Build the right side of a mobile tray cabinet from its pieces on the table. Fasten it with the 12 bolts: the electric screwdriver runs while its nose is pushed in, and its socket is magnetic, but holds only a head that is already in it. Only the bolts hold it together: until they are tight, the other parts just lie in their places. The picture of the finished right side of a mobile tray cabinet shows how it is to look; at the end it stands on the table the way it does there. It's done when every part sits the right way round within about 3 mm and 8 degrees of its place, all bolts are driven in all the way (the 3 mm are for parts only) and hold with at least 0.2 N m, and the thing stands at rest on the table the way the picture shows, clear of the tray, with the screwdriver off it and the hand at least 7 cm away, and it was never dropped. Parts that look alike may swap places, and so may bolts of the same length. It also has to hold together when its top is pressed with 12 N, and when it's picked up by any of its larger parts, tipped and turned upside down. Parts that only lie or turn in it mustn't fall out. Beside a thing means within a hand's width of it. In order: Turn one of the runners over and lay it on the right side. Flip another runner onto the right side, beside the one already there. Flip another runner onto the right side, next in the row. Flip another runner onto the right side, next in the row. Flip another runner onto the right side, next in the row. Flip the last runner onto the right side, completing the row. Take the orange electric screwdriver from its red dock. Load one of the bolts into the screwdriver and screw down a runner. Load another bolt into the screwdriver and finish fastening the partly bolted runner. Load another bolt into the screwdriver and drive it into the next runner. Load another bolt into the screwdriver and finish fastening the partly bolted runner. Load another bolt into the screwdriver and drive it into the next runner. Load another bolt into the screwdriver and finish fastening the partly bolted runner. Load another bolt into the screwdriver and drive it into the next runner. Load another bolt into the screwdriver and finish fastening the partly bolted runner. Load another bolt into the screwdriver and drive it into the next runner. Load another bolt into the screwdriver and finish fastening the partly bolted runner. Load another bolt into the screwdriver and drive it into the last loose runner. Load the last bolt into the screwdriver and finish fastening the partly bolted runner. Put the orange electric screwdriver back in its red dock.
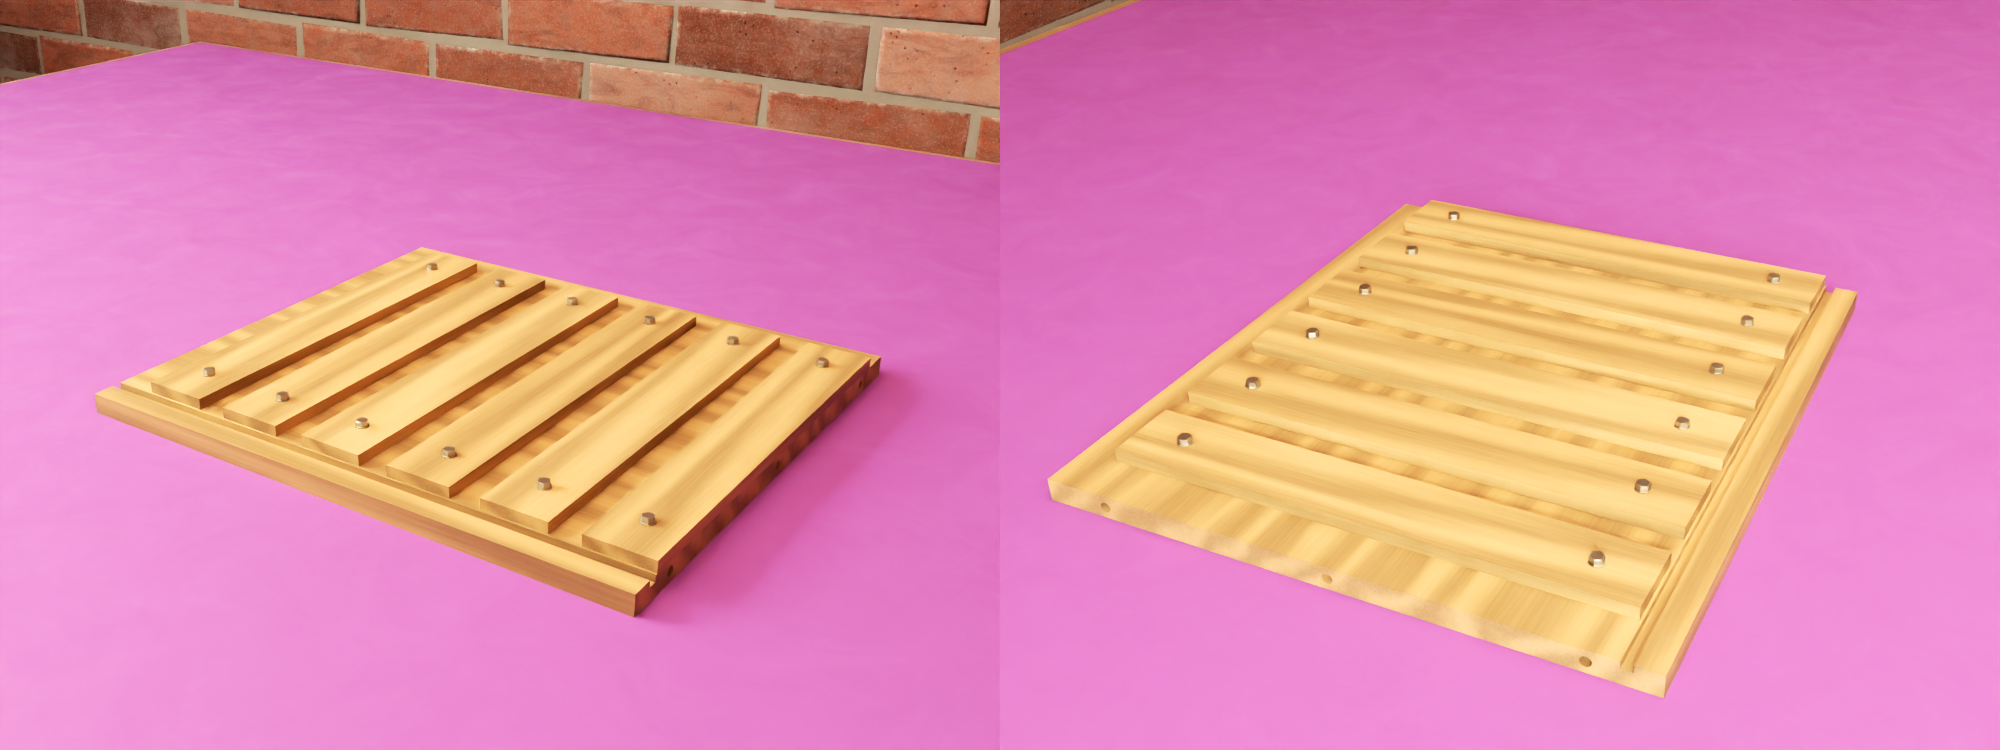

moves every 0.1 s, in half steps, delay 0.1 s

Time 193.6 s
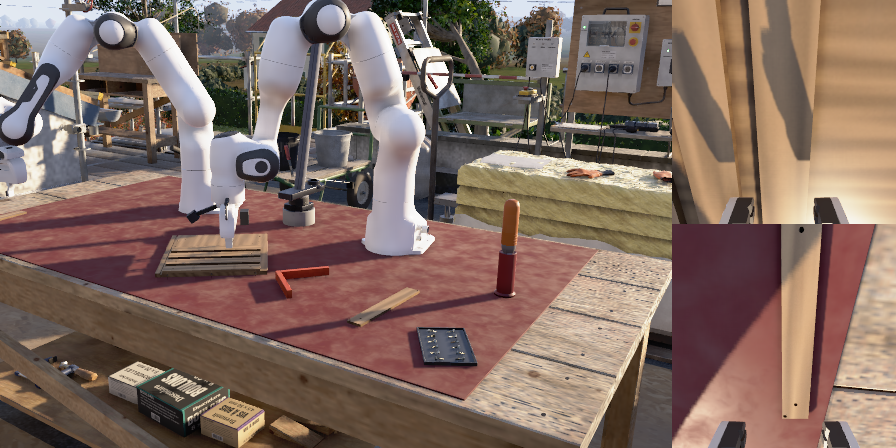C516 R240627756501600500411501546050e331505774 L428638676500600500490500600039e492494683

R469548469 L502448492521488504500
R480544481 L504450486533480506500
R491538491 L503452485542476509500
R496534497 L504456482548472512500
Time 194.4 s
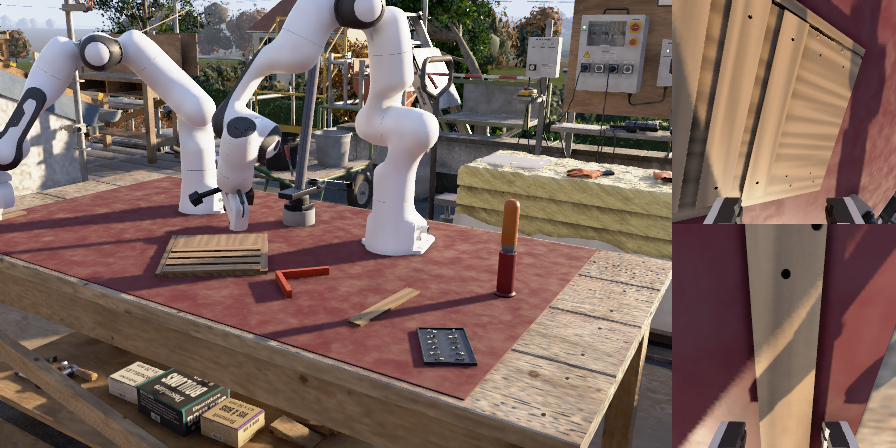C516 R233644749501600501411501546050e321519769 L429618670478585547466448579055e509486676

R500504500500500500460 L499458473554466531500
R500502500500500500462 L500454472553466537500
L501454469553464541500
L500454468547464543500
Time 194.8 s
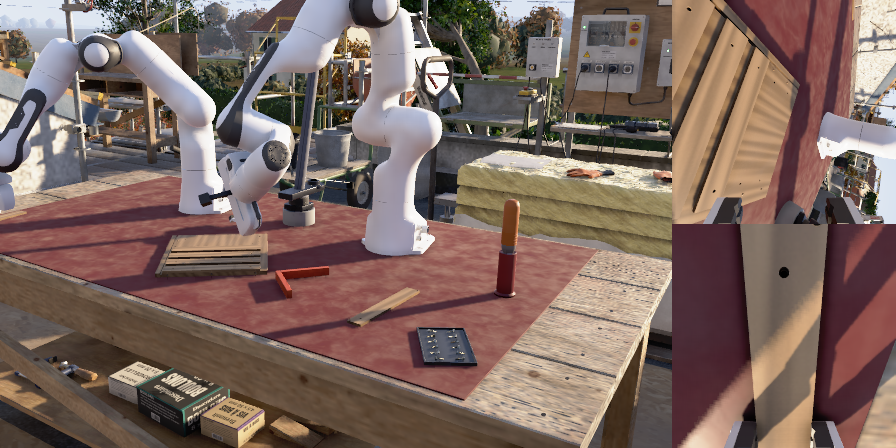C516 R233644749500600500411500546033e320519770 L429610665447554566468416543055e513486671

L502460471541468541500e498510464
L502466476534474536500
L504476482527480528500
L501482486519484521500
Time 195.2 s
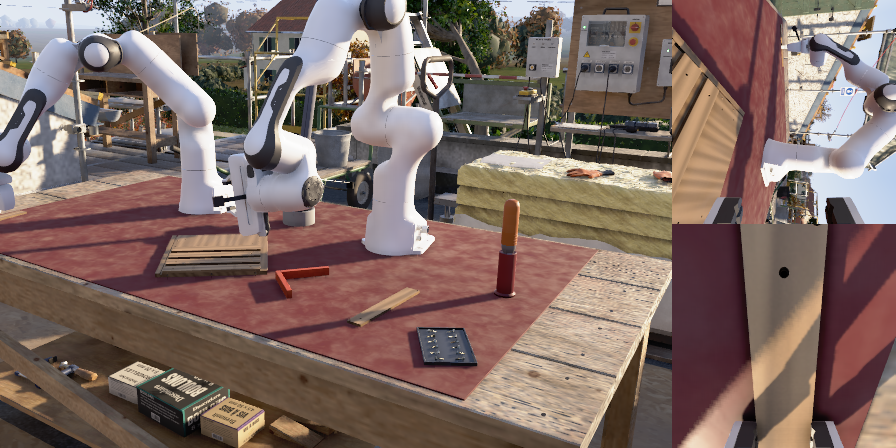C516 R233644749500600500411500546033e320519769 L429601659422516561488401511055e514488665

L501488490512490514500
L502494495507494508500
hold
hold
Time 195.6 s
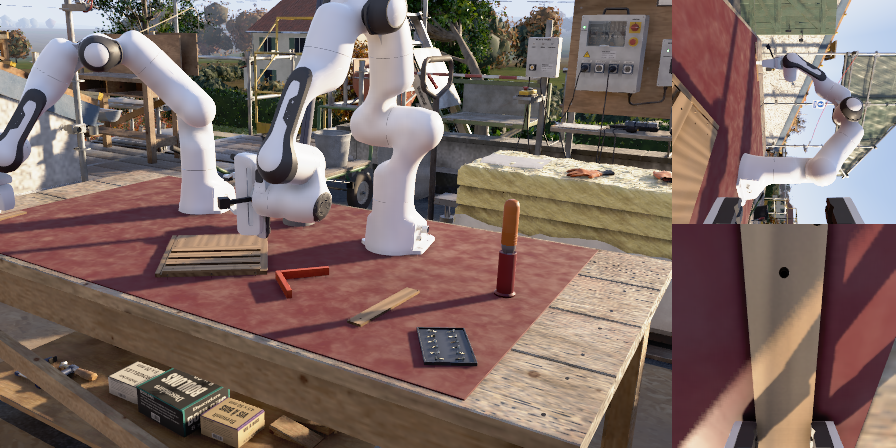C516 R233644749500600500411500546033e320519770 L429598657417501555499400501055e513489661

hold
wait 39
R500498500
R500494500
R500486500 L502500499
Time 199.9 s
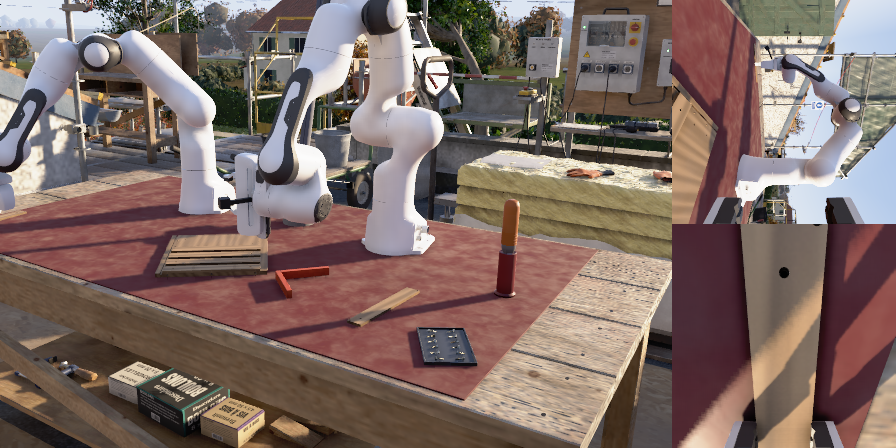C516 R233644749500600500411500546033e320519770 L430598657416501555499400500055e513489661

R500476500
R502466499 L503500498
R505460497
R518458495499500498500 L503500498
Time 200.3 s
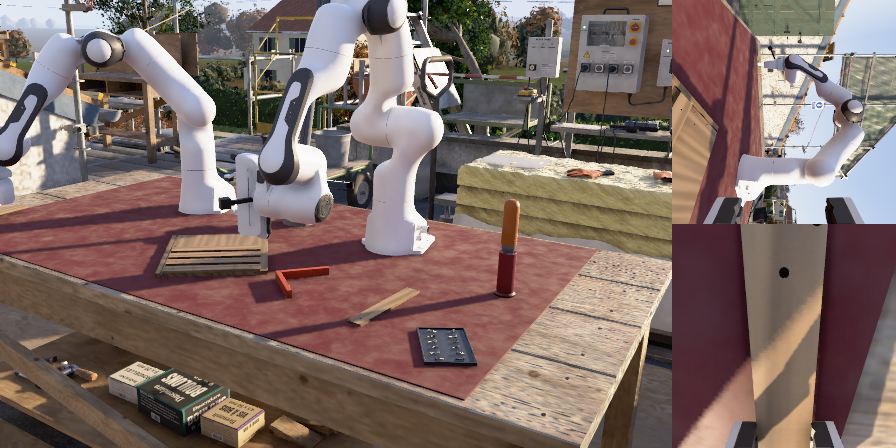C516 R233639749500600500411500546033e322516770 L430598657416501555499400500055e514489661

R533460493500500496500
R551464489499500494500
R567468485496500493500
R572476485495502491500
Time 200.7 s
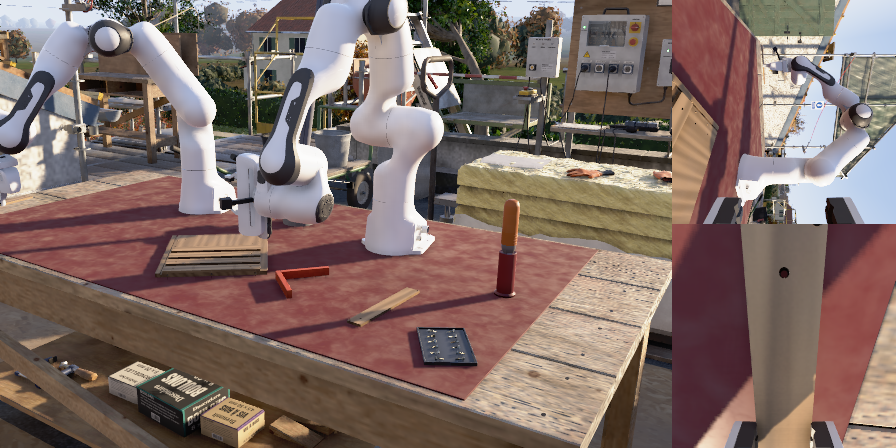C516 R242631748503600499411503546033e328508771 L430598657416501555499400500055e514489661

R567484488497502490500
R560490489498500492500
R557490487496500493500
R566490483495500491500
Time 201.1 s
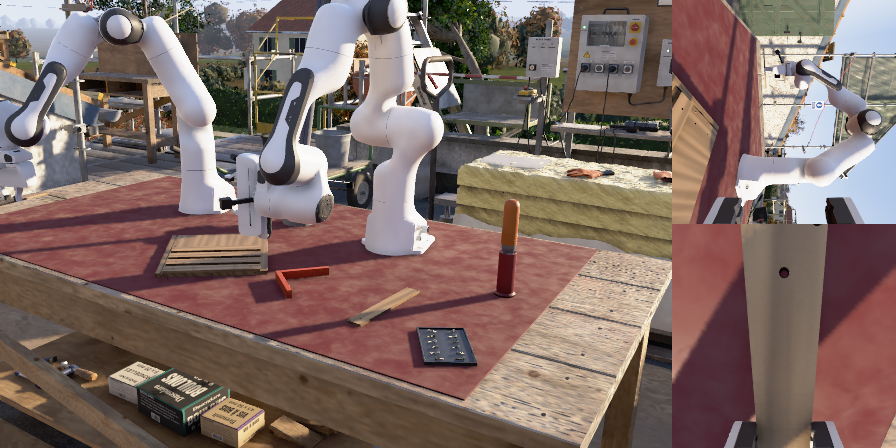C516 R256627745507600496412508547033e336500772 L430598657416501555499400500055e514489661

R585488480496500489500
R600484474495500487500
R603484472494500485500
R603484474491502484500
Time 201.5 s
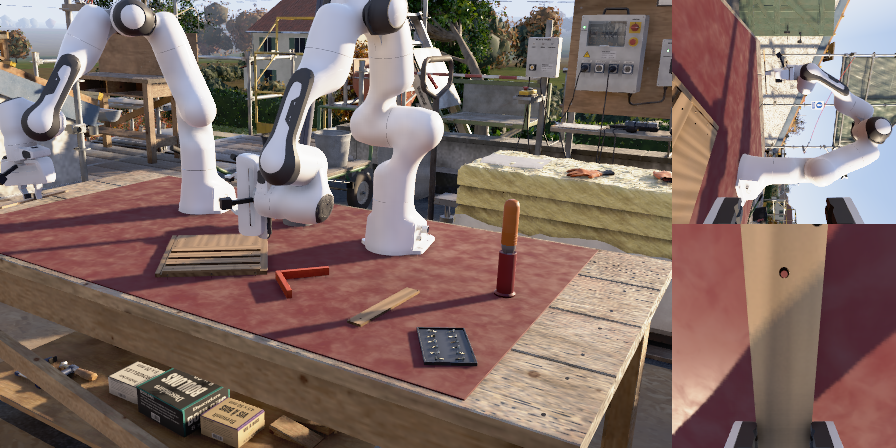C516 R274624740515599492413517547033e344494774 L430598657416501555499400500055e514489661

R602484473491502484500
R601482468491500484500
R600484467492500482500
R599484465492500482500
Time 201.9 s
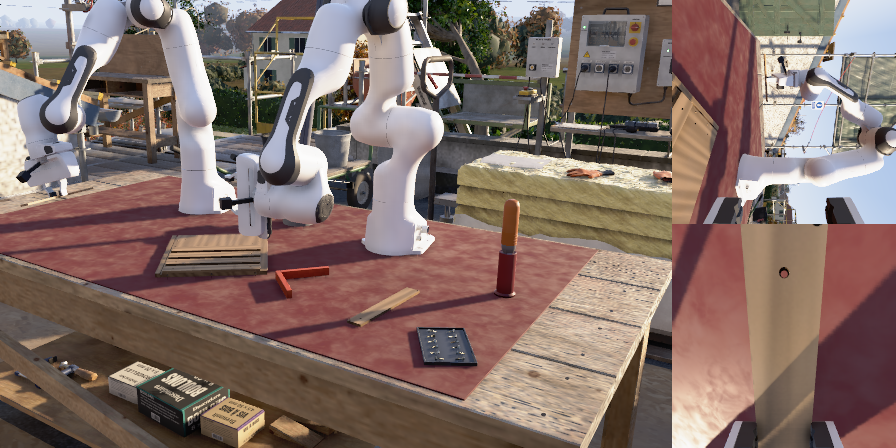C516 R296621734525596486416529546033e355488775 L430598657416501555499400500055e514489661

R600484462489500481500
R599482460489500481500
R597482457489502481500
R596482455489502481500
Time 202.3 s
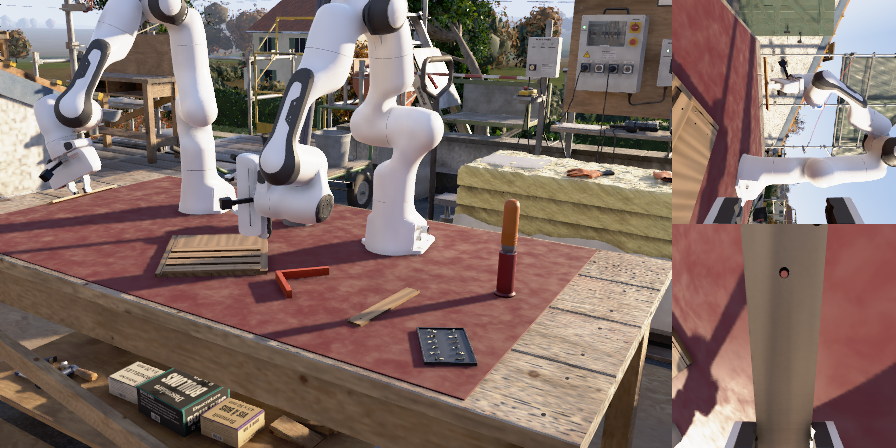C516 R314618727536591480420541544033e365484776 L430598657416501555499400500055e514489661

R594484454488500479500
R592484451487500477500
R591484449487502477500
R591482446487502477500
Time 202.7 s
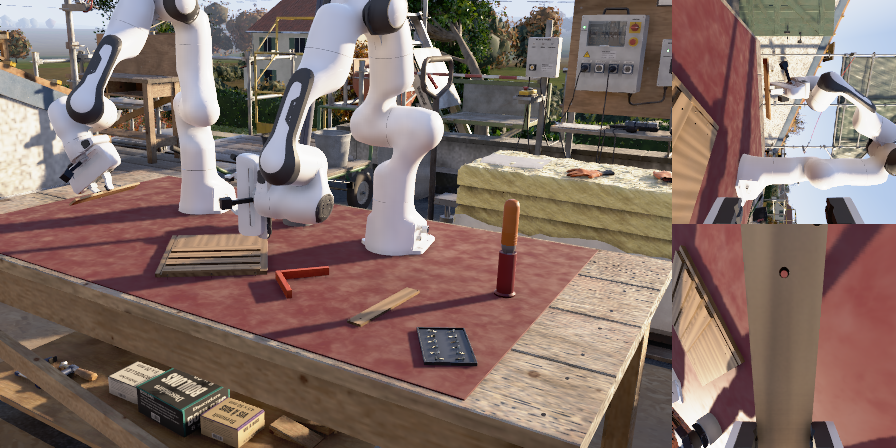C516 R337614716550582472429557541033e373482776 L430598657416501555499400500055e514489661

R590482445487502477500
R589482443486502476500
R590482440484502475500
R588480437484502475500
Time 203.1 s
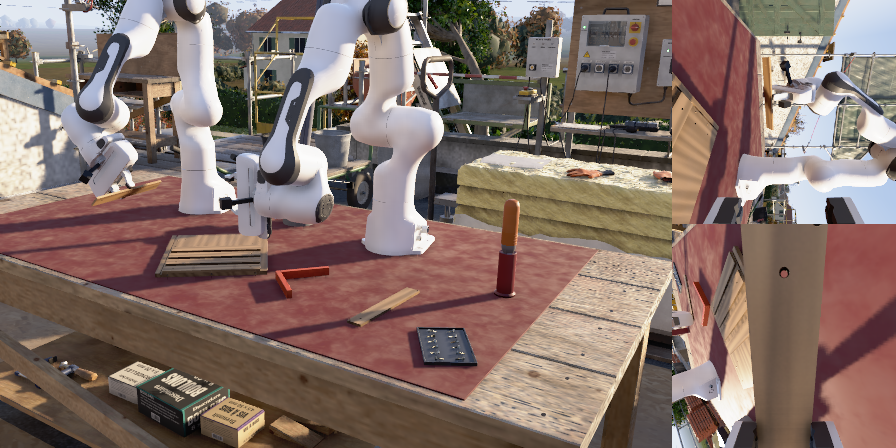C516 R356611705562570464440572536033e377482775 L430598657416501555499400500055e514489661

R586480436484502475500
R577482441485502477500
R562484451487502480500
R550488458488502484500
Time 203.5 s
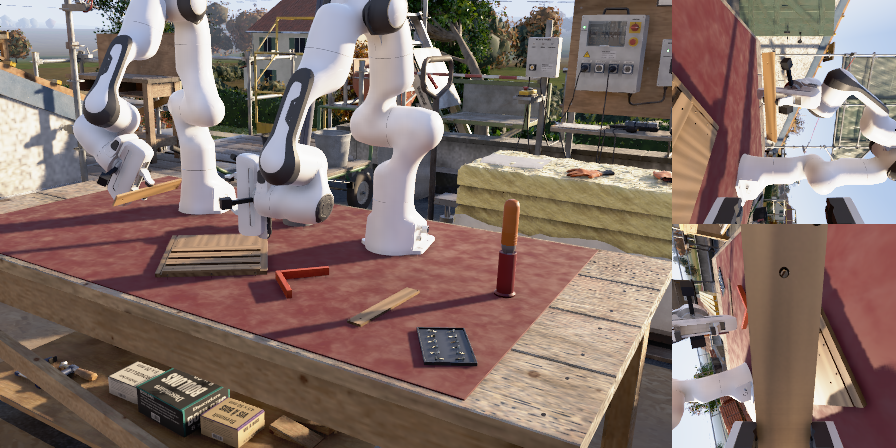C516 R373607692572554456454584529033e377483772 L430598657416501555499400500055e514489661

R546490460488500484500
R554488454489500481500
R568484441485502477500
R579482433483504473500
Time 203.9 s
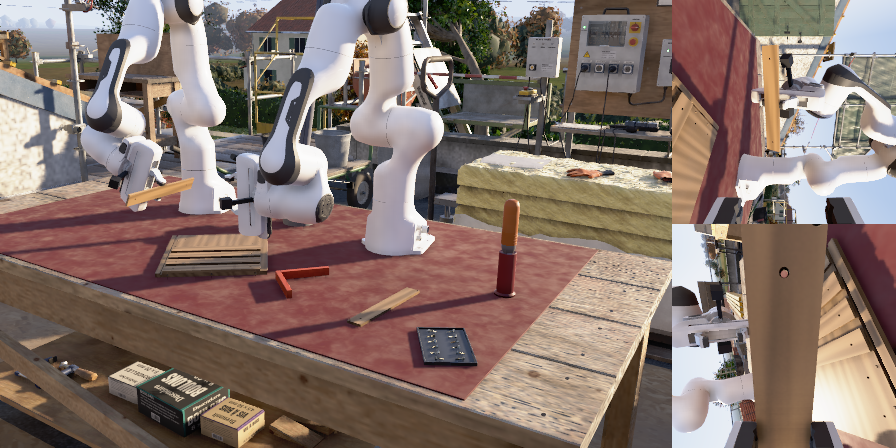C516 R384604683578541452465591522033e375484767 L430598657416501555499400500055e514489661

R582480429481504470500e464524456
R576480432482504471500
R570482438483504473500
R561484445484502475500
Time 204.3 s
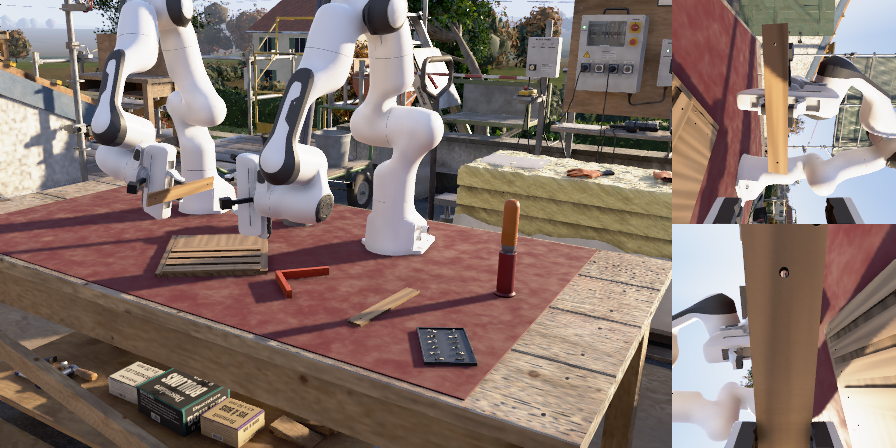C516 R401601669583518447485598510033e368489758 L430598657416501555499400500055e514489661

R550488454487502480500
R535490464491502484500
R526492476494502490500
R514496488497502495500
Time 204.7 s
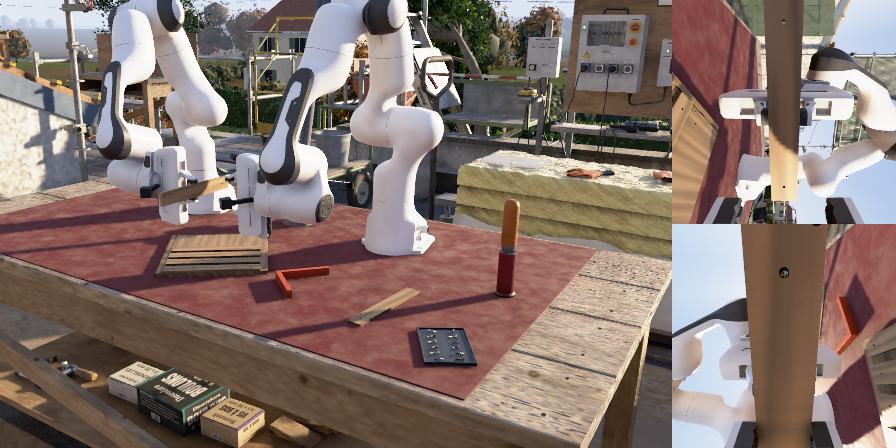C516 R411598660584502445499600501033e363494750 L430598657416501555499400500055e514489661

hold
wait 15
L500500500500500500495
L497500504
L491500508
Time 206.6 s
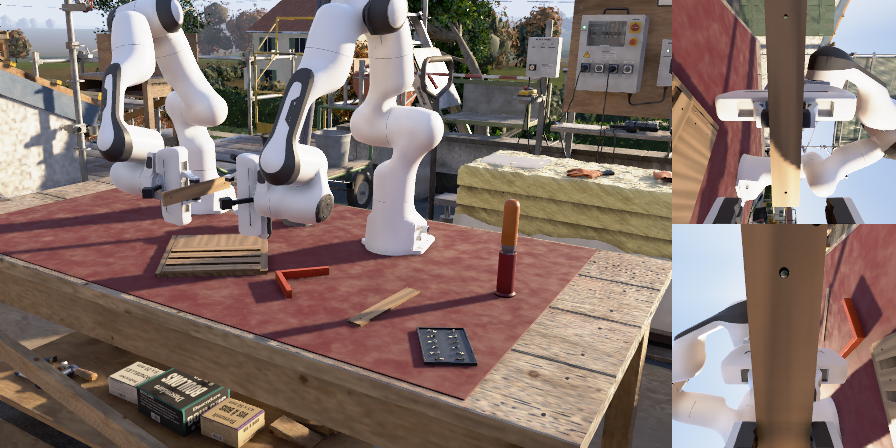C516 R412598659583500445500600500033e363495749 L430598657416501555499400500055e514489661

L478498514
L470498519
L465498524
L464498525502500499500
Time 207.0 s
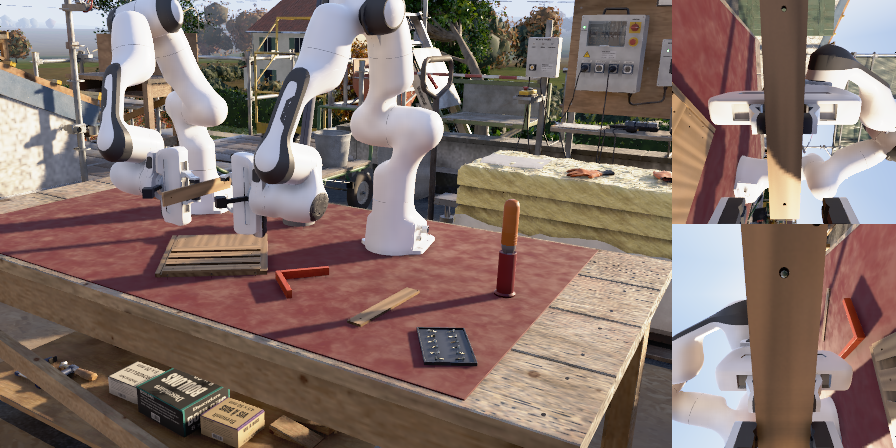C516 R412598659583500445500600500033e363495749 L426598659417501555500400500050e512489661

L467498523
L471498518
L478500514
L484500512
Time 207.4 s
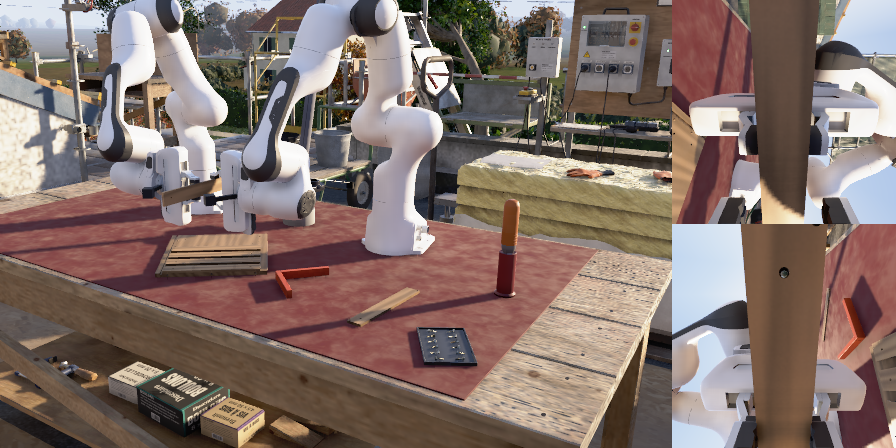C516 R412598659583500445500600500033e363495749 L419597664417500555499400499050e509490662

L491500508
L493498504
hold
L500500500
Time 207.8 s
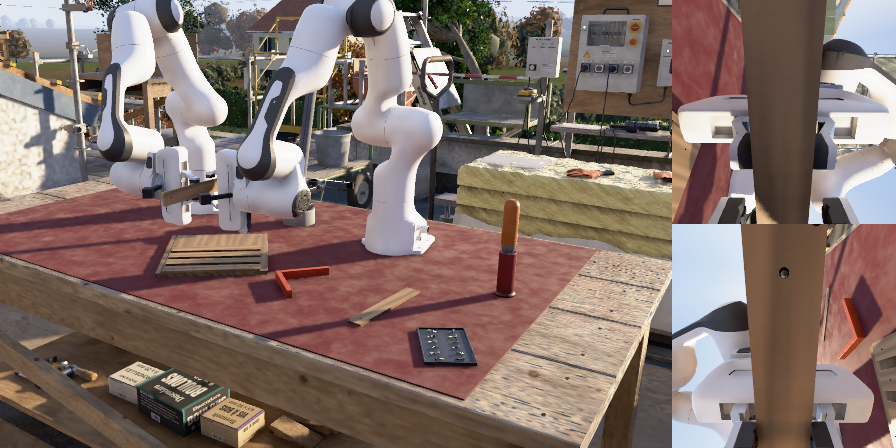C516 R412598659583500445500600500033e363495749 L417597666417500555499400499050e508490663

L500500500500500500460
L500500500500500500460
L500500500500500500460
L500500500500500500460
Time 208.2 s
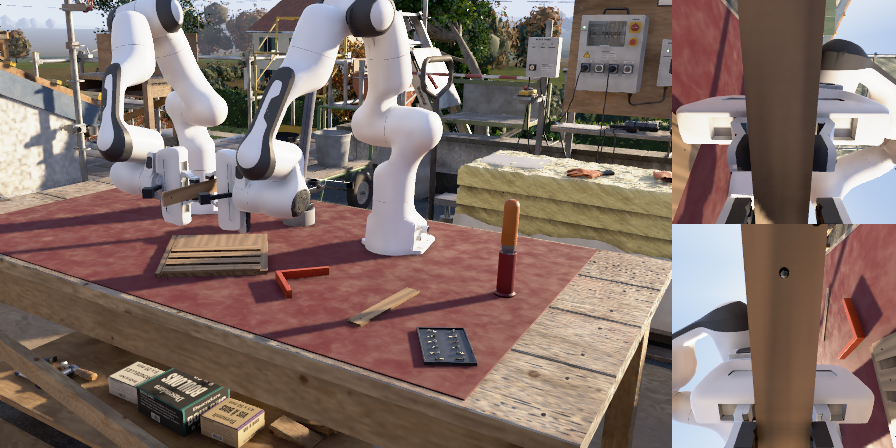C516 R412598659583500445500600500033e363495749 L417597666417501555499400500036e508490663

L500500500500500500490
L500500500500500500490
L500500500500500500490
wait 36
R500502500500500500517
hold
R500500500
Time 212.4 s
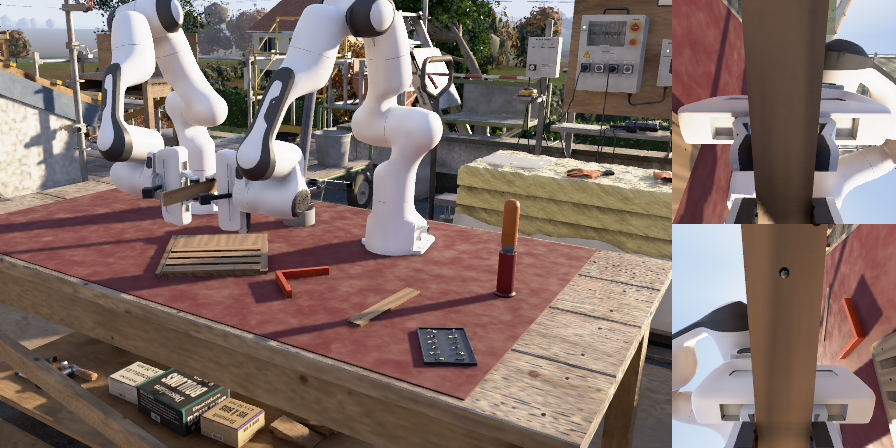C516 R412598659583500445500600501035e363495749 L417597666417501555499400499033e508490663

hold
hold
R497500502 L503500498
R491500505 L509500495
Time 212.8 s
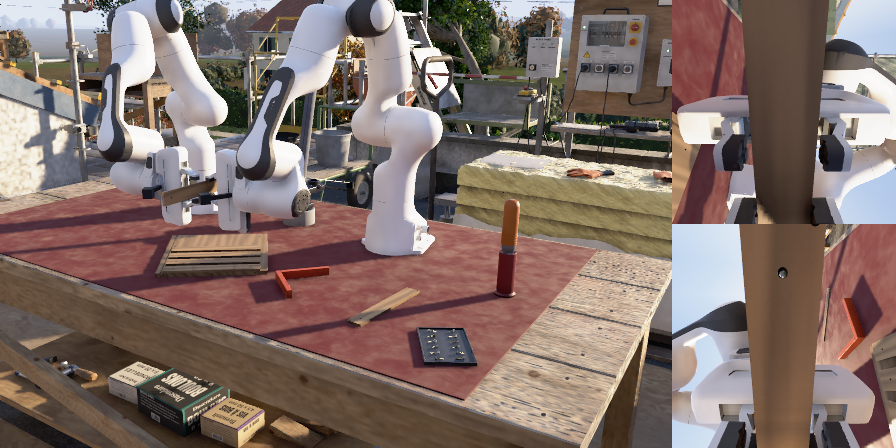C516 R412598659583500445500600501050e363495749 L417597666417501555499400499033e508490663

R484500509 L514500492
R478500514 L517502490497502499500
R470500524 L519506494493506492500
R462500530500500500505 L521512497489510485500
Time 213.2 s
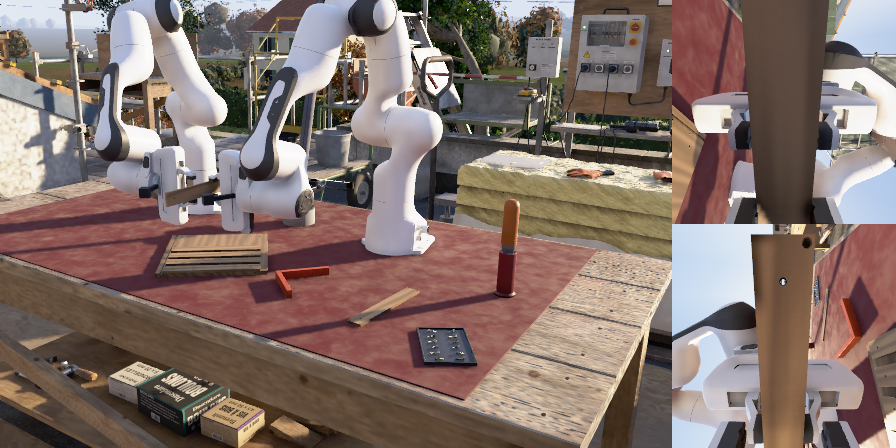C516 R409598661583500445500600501050e362495750 L419597665417501555499400500033e509490663

R451500539 L519518505485514481500
R444502547 L517524514479518475500
R438500553 L511532524471526468500
R435500560 L508536530463530463500
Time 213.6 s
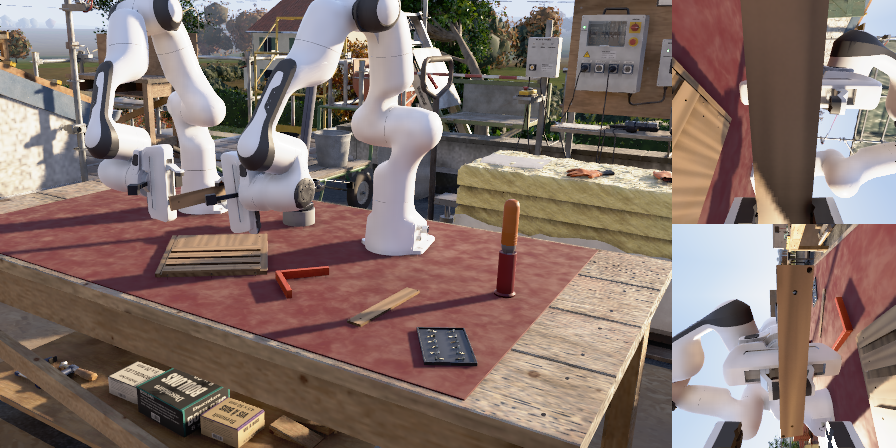C516 R399598669583500444500600501055e361492755 L423601665424518562486402511033e512488667

R433500565 L506538536458532462500
R433500568 L503538535456532463500
R435500564 L503540537453532465500
R439500559 L503540537449532467500
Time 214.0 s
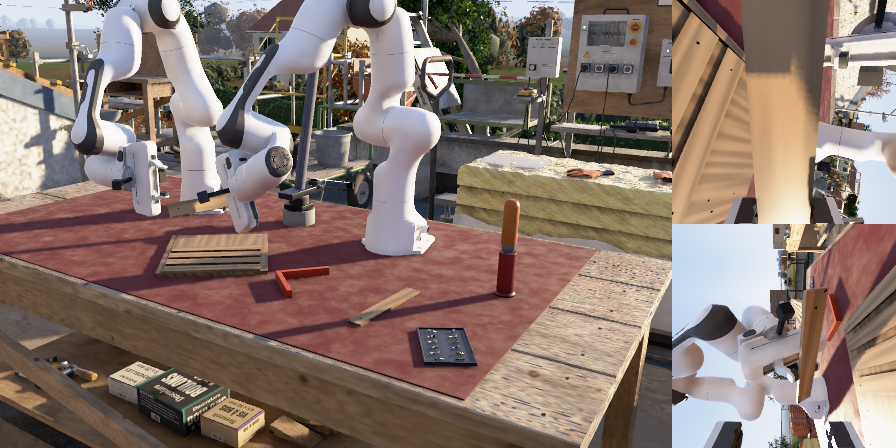C516 R385598682583500444500600501055e360490761 L425609672449554567467416543033e511486674

R450500551 L503538537447532470500
R460500539 L502538533447532475500
R474500526 L503538535446532478500
R484500516 L503538535444534481500
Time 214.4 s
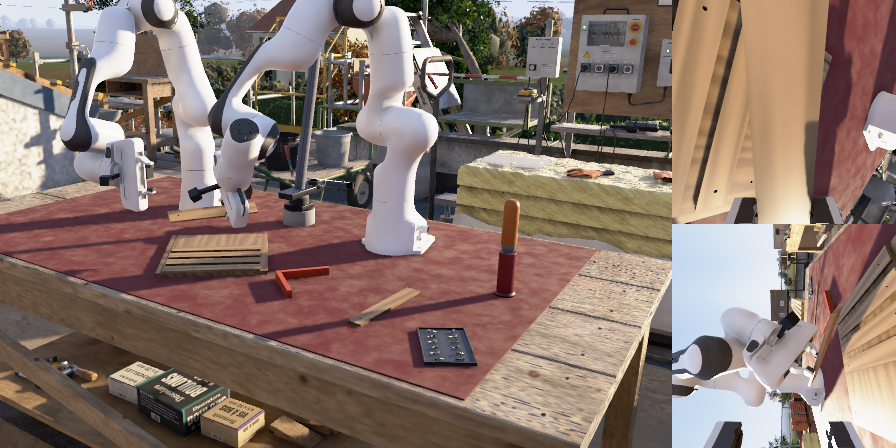C516 R375598692583500444500600501055e358489766 L426617678475581552465442573033e508486679

R492500507 L502538533448532485500
R497500502 L500538528456526490500
L502538524465522495500
L502536520470518496500
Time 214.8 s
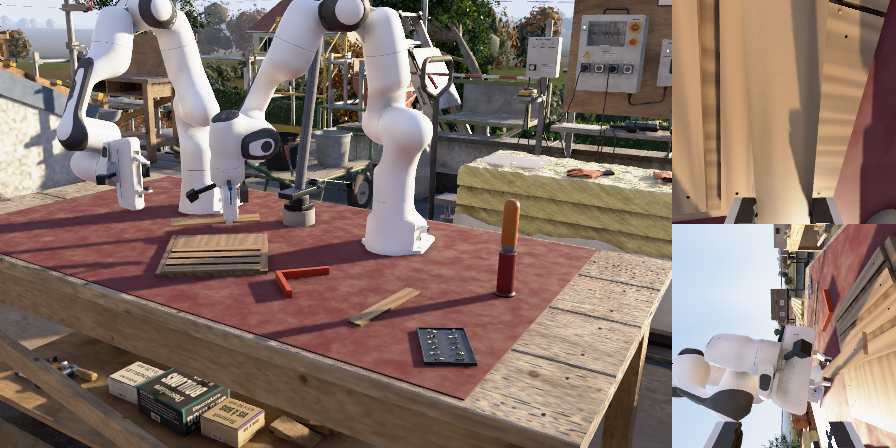C516 R372598696583500444500600501055e357489767 L426625685497598517481483597033e502488683

L502532512477512497500
L500526509486508499500
L500516504
L501512502
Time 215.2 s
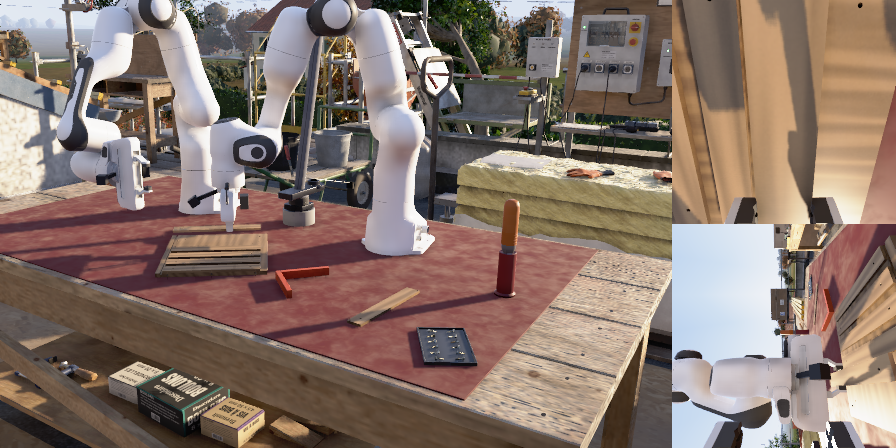C516 R372598696583500445500600501055e357489767 L426632689501600500490500600033e496491686

hold
hold
hold
hold
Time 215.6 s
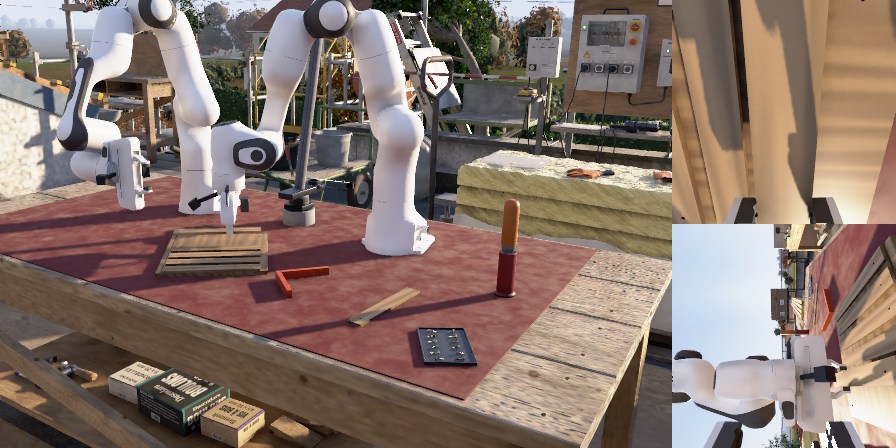C516 R372598696583500445500600501055e357489767 L427634689500600500491500600033e495492686

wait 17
L500504500
L500508500
L500514500
L498518501
L498524501e479514507
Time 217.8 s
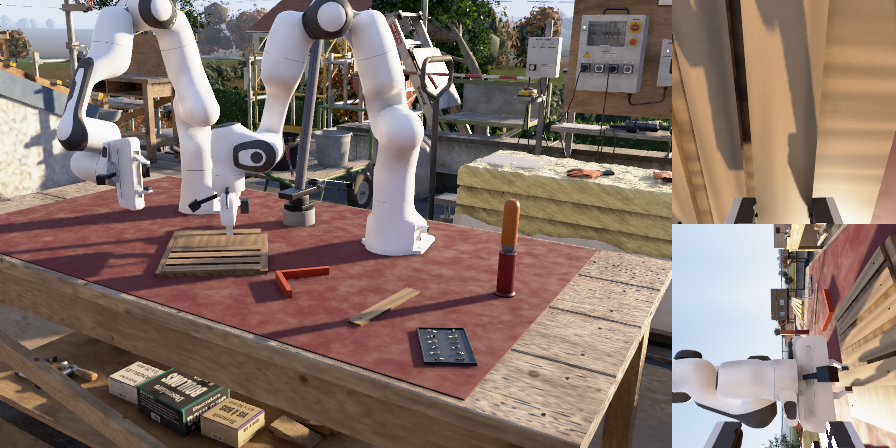C516 R372598696583500445500600501055e357489767 L427635689500600500491500600033e493493686

L500526500
L502524499
L499518498
L499512498
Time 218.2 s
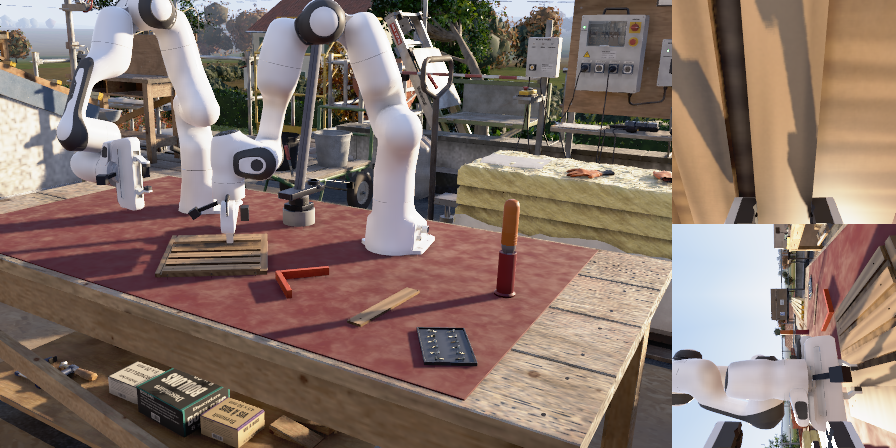C516 R372598696583500445500600501055e357489767 L426640689501600500491500600033e489496687

L500508500
L500506500
hold
L501502502499500498500
